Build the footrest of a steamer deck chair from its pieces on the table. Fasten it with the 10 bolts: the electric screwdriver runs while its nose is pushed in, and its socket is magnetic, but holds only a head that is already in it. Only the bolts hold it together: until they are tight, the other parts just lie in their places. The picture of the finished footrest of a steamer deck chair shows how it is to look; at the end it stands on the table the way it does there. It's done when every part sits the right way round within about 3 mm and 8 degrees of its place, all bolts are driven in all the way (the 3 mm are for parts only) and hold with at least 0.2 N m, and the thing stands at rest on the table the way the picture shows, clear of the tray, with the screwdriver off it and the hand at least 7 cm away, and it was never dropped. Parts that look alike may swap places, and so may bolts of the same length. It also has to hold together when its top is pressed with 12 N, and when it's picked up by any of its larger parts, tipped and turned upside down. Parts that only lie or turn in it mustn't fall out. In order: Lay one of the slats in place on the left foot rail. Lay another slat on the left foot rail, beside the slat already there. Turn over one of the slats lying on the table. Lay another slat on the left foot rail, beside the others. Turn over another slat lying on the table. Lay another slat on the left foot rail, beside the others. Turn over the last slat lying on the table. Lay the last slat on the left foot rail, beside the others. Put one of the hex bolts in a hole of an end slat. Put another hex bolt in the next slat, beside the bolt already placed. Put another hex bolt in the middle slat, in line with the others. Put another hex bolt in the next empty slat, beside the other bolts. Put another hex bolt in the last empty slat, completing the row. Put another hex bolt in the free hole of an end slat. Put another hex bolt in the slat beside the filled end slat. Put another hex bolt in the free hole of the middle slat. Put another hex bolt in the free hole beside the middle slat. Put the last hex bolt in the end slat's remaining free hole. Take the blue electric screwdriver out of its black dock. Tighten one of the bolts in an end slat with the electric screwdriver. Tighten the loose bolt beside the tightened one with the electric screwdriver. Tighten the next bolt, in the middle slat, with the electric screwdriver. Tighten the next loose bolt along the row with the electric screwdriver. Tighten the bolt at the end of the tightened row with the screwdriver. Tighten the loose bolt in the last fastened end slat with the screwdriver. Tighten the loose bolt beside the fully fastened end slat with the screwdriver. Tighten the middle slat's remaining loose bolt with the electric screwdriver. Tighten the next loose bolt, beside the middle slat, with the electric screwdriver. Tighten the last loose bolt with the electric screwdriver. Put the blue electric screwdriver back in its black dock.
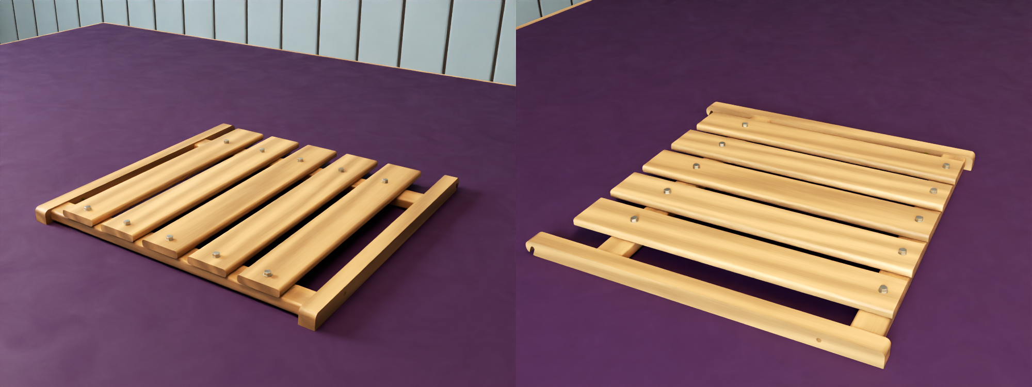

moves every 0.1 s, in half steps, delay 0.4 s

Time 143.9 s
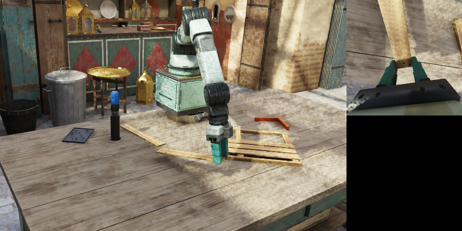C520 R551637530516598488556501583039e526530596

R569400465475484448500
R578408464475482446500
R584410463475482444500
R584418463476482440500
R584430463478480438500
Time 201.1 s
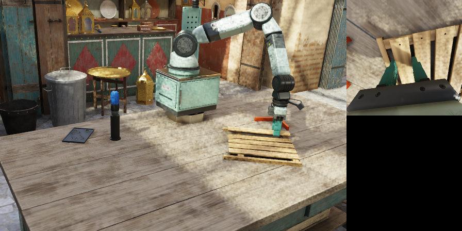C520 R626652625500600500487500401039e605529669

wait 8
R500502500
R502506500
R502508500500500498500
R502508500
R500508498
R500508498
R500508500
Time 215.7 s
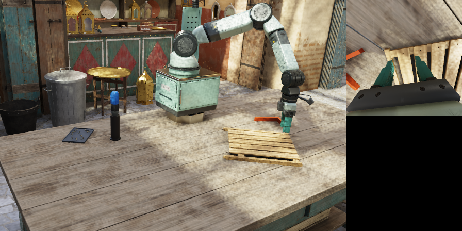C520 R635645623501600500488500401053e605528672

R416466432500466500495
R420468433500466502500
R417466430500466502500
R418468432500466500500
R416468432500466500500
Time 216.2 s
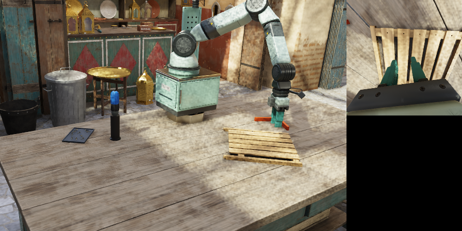C520 R619636610501600500512500401035e597517661

R416468432500466502500
R418468432500466502500
R418468432500466500500
R416468432500464500500e450486455
R420470437500466500500
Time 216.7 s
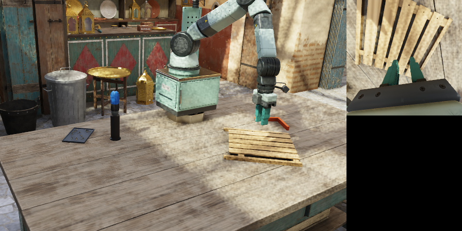C520 R597628592501600500542500409030e585508645

R420470435500466500500
R416468432500466500500
R418468432500466502500
R416468432498466502500
R416470432500466500500
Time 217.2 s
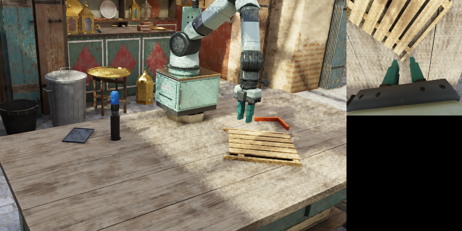C520 R576619575501600500568500427030e571504633

R420470433500466500500
R418470432500466500500
R416470434500466500500
R416470434498466500500
R410470437498468500500
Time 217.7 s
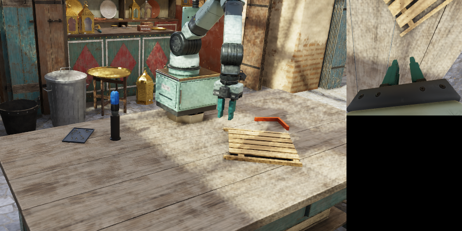C520 R554611557500600500587500452030e556504622

R410476447500472500500
R404488477502488500500e455516478
R402506509504506501500
R402518537504520501500
R408524554504528499500
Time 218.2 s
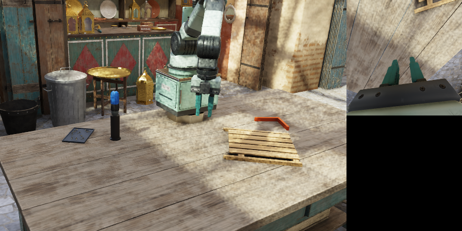C520 R531603540500600500598500481030e541508612

R411526561504532499500
R413526561504534499500
R409526560504534499500
R413526559504532499500
R411528561504534499500
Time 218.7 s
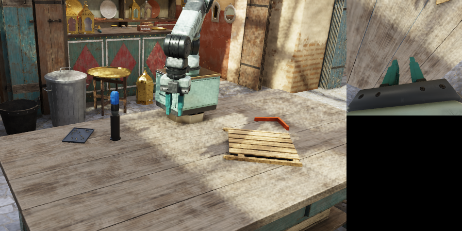C520 R506604543501600503597500475030e530508609

R413528561504534499500
R411528561505532497500
R409526560505532497500
R411526559505532497500
R413526559505534497500
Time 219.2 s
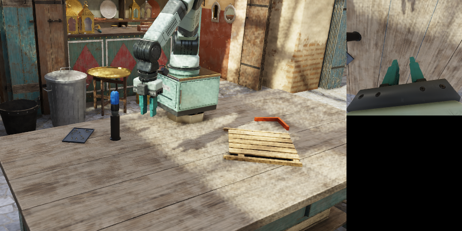C520 R483611559504600506585500447030e519506610

R411526559503534496500
R409526558503532496500e438528498
R409528558503532496500
R411528559503532496500
R411528559503534496500
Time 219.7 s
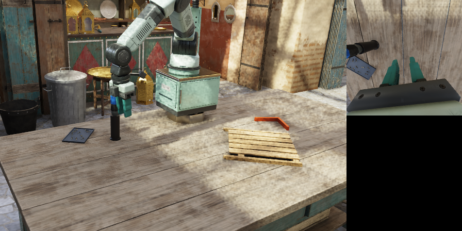C520 R460618574510599508565500424030e504509610

R412528557503534496500
R414528557503532496500
R411528559501532496500
R413528559501532494500
R411530561501534494500
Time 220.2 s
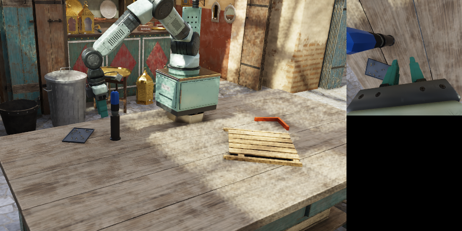C520 R436625590515599507540500408030e486517611

R420526556501530496500
R427522549500526498500
R440518538500522498500
R456514528500516498500
R472508516498510500500
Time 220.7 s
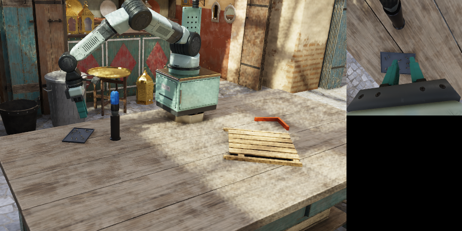C520 R413633605522598503511500401030e466529617

R480506511498508500500
R489504507
R494502503500502500500
R496500501
hold
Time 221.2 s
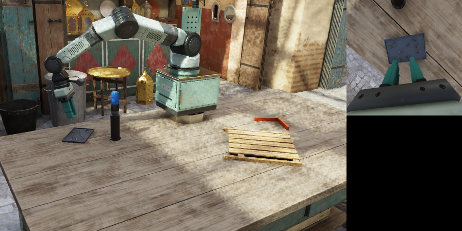C520 R399637615524597499493500400030e454538624

hold
hold
hold
hold
hold
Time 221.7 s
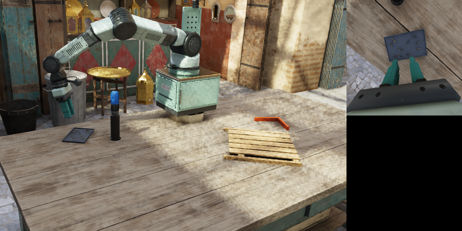C520 R398638616524597498491500400030e453539625

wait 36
R502502500500502498506
R504502501501510496500
R506504501499518494500
R508506501497528490500
R510508501498536488500
R512510502496544483500
R514510502492548483500e486508516
R514510502490550483500
R512510500490550485500
